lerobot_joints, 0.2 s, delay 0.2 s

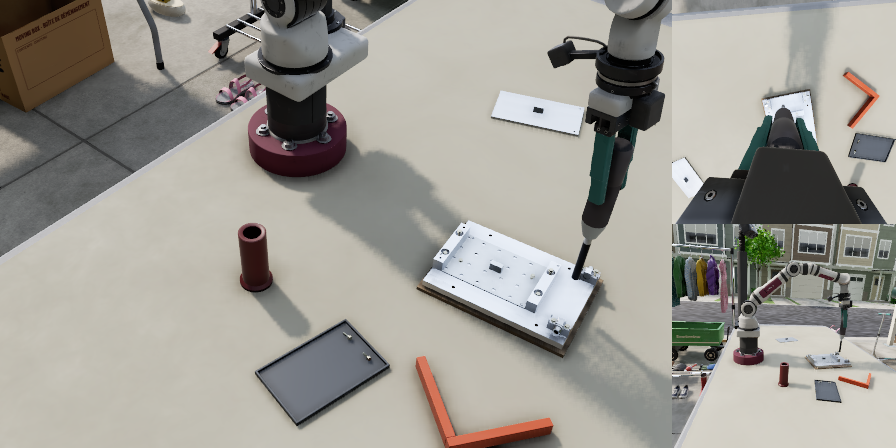R joints 2 41 62 -25 81 -15, 533 -26 220, 14 -3 -99, -17 -98 1, 33. Camera 716 -785 821, -45 57 -69, 77 63 1
{"j1.pos": 2.0, "j2.pos": 41.1, "j3.pos": 62.2, "j4.pos": -25.1, "j5.pos": 81.1, "j6.pos": -14.8, "grip.pos": 42}

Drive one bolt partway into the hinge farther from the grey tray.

{"j1.pos": -2.2, "j2.pos": 40.2, "j3.pos": 64.6, "j4.pos": -24.7, "j5.pos": 79.4, "j6.pos": -9.9, "grip.pos": 0}
